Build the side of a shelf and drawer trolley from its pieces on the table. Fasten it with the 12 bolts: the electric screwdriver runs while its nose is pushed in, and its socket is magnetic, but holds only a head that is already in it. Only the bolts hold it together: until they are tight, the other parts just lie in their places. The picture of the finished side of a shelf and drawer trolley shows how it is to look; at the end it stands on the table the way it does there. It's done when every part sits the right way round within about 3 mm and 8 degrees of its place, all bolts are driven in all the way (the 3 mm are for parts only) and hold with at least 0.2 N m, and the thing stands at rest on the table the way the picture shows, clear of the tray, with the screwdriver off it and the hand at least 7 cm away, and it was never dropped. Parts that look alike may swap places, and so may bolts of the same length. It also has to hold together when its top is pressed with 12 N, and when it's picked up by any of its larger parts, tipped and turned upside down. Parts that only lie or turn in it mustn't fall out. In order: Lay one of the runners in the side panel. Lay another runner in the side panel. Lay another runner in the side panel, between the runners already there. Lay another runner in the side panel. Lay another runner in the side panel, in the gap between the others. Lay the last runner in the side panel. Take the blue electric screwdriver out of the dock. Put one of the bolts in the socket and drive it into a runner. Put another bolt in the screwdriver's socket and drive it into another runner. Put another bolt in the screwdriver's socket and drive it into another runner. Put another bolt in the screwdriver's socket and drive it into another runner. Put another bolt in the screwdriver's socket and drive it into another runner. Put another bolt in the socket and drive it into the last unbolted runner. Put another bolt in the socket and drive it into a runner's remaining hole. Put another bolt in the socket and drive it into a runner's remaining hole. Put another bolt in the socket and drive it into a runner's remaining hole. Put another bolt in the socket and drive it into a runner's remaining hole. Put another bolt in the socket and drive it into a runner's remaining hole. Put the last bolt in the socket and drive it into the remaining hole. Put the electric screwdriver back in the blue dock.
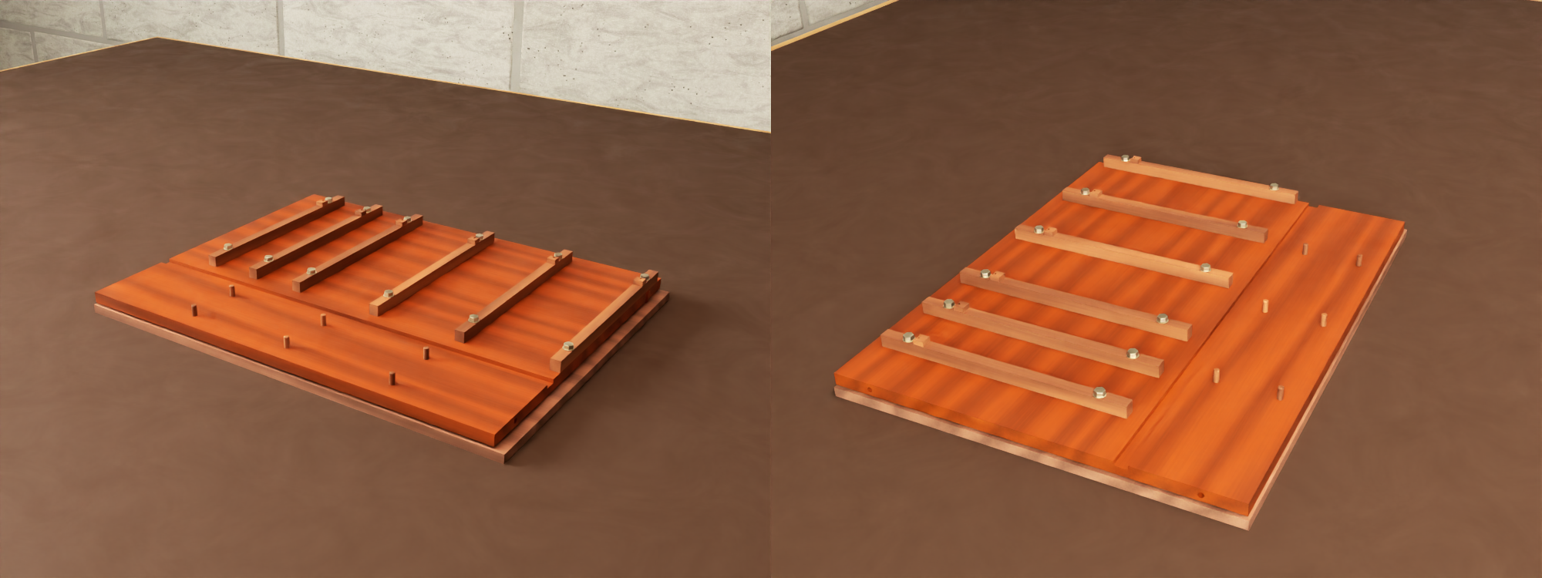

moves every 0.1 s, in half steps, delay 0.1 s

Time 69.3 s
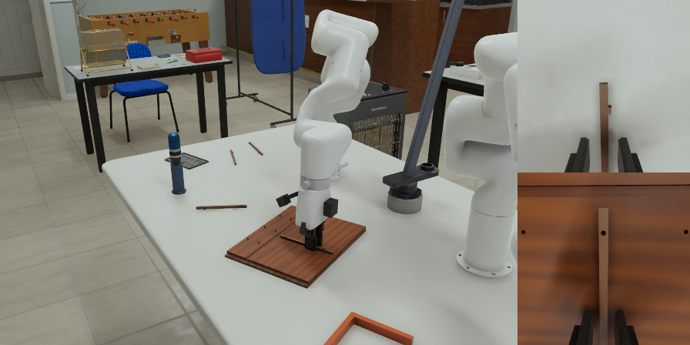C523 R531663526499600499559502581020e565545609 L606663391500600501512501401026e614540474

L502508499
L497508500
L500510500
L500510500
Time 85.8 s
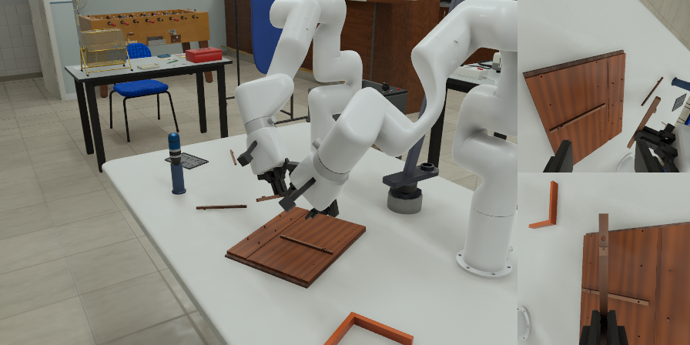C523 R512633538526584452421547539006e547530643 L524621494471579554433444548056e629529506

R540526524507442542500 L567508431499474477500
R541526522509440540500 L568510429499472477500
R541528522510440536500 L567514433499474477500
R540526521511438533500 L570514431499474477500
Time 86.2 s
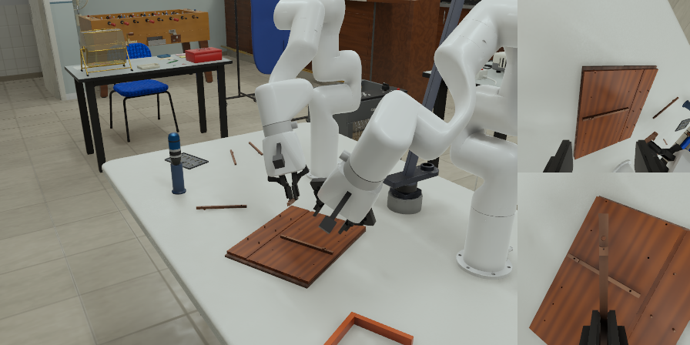C523 R520638543519592465403522506006e547530645 L537623481474584549418454535056e633529507

R540524521512438529500 L570512431497474479500
R540522521514436528500 L571510429496472480500
R538524522517438525500 L566506436497474481500
R540526524518434524500 L571506435497472481500
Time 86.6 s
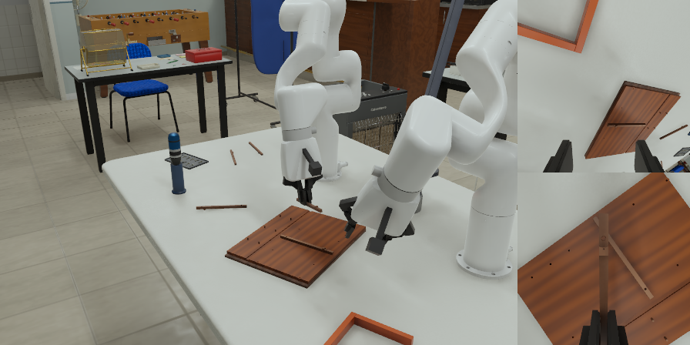C523 R528643547510598481408502462006e548530645 L552625466478588542407468518056e636529509

R538526519519434521500 L572510439497472481500
R533530516517442517500 L575512437496470480500
R523536514515456511500 L573512441495472483500
R516546510511470506500 L576512438495472483500
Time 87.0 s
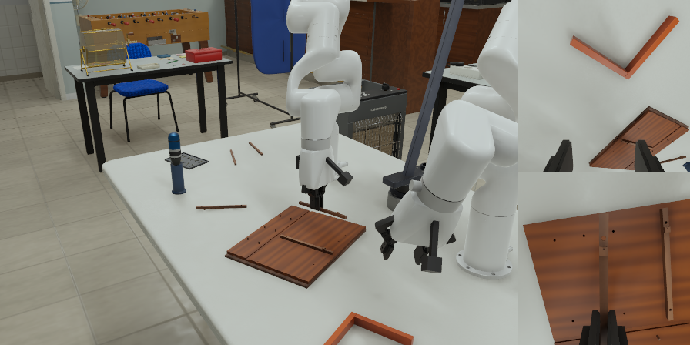C523 R536650551501600498436499423006e551530639 L569628451482592535402482495056e639529510

R510552505505484503500 L576514441495470483500
R504552502 L577514445495470483500
R501544502e521510466 L578514450494470484500
R501528502 L581512450494470484500
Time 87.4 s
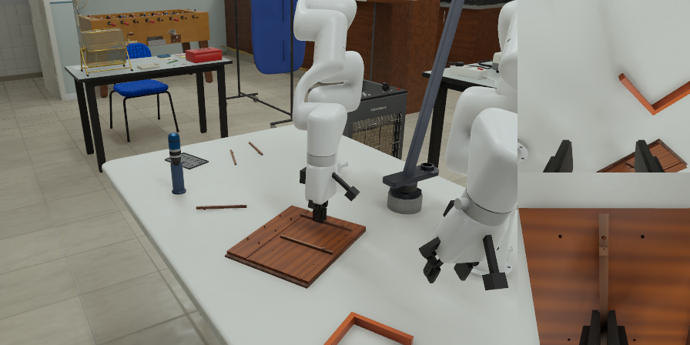C523 R538659552500600501442500419006e554532632 L583630441485595529403492476056e639529510

R500510500 L581512450492470485500
L584514447492470485500
L585516452494470487500
L586516456492468488500
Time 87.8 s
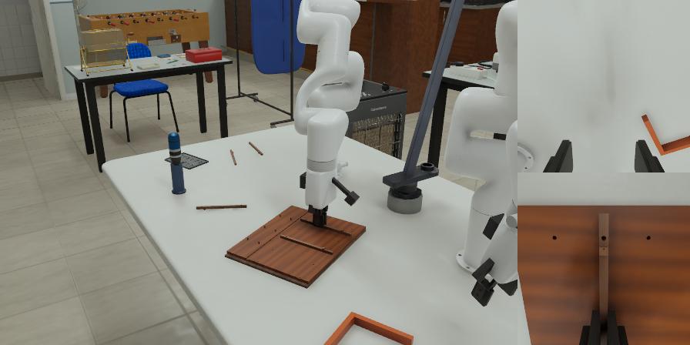C523 R538662552499600500442500419006e556533629 L604634428490597521412501452056e638529509

L586514459492468488500
L592516462492468488500
L589512462491470489500
L594512462491468489500
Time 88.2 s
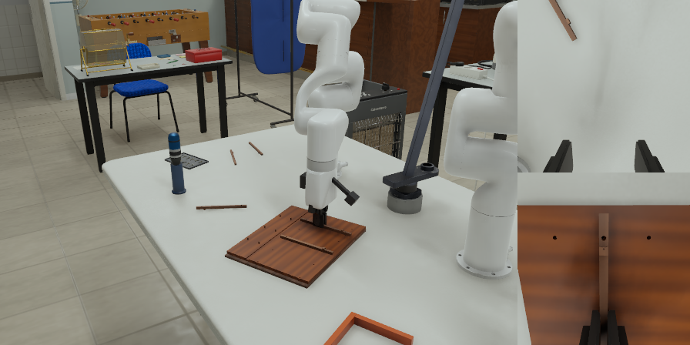C523 R538662552500600500442500419006e556533629 L623637420493599513426504433056e638529508

L590512463492470491500
L593514463491470492500
L592514462491468492500
L585522460491470492500
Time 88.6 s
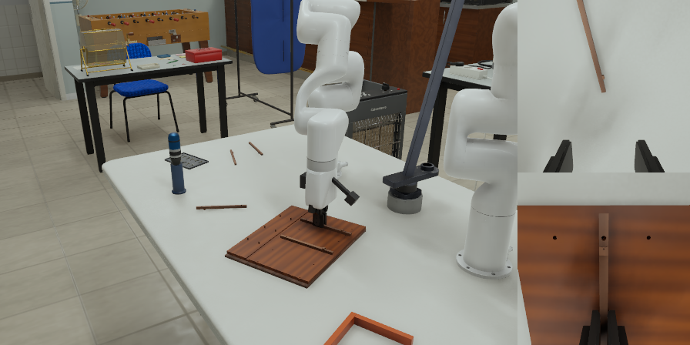C523 R538662552500600500442500419006e556533629 L640639413496600507441503419056e637529504

L576536462491474492500
L559560470493480495500
L541578477
L518578490499498498500
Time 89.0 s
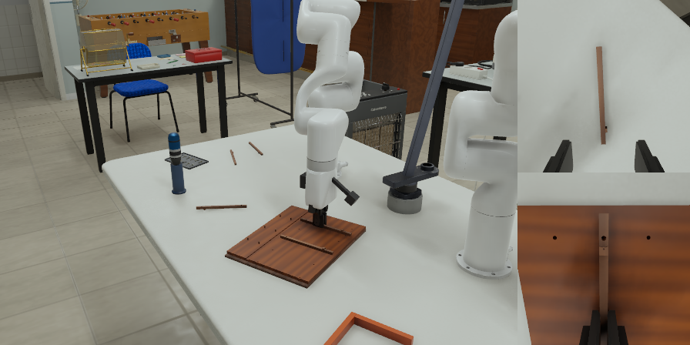C523 R538662552500600500442500419006e556533629 L655651405499600502457501410056e633532489

L509554495
L500530497
hold
hold
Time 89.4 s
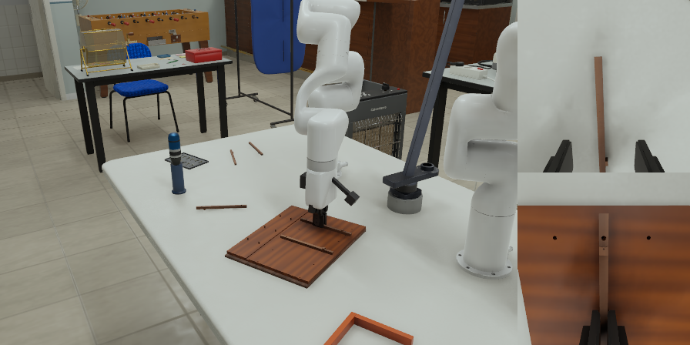C523 R538662552500600500442500419006e556533629 L657659404500600501457501410056e631534482

hold
hold
hold
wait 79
R500502500500500497500
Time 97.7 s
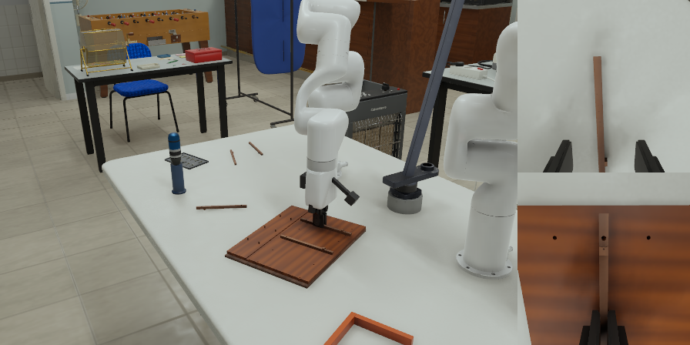C523 R538662552500600500442500419006e556533629 L657659404500600501457501410056e631534483

R500502503502500496500
R500502503
R500502500
R502504499
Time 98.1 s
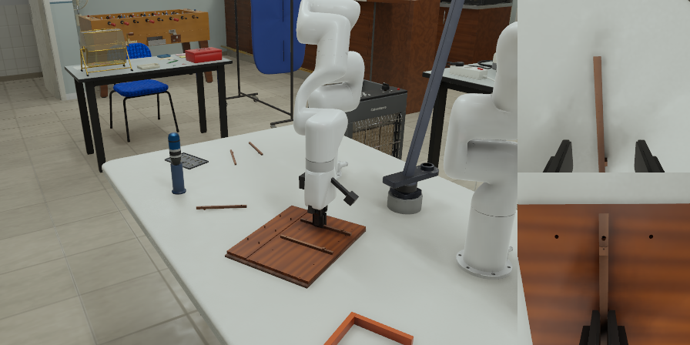C523 R538662552501600501442502419006e556533629 L657659404500600501457501410056e631534483

R500504500
R500504500
hold
R501504502
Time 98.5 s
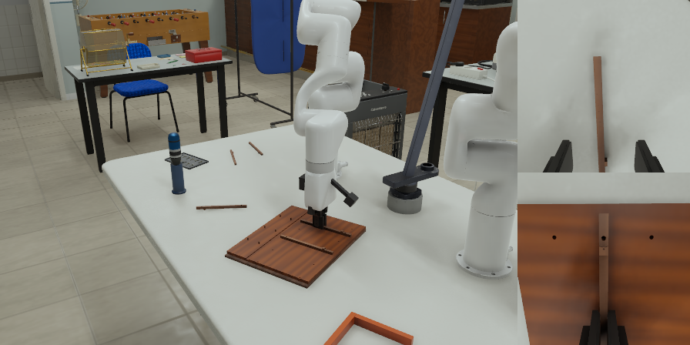C523 R538663552501600501441502419006e556533628 L657659404500600501457501410056e631534483

R500500500
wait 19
R500496500
hold
R500498500
R501500502
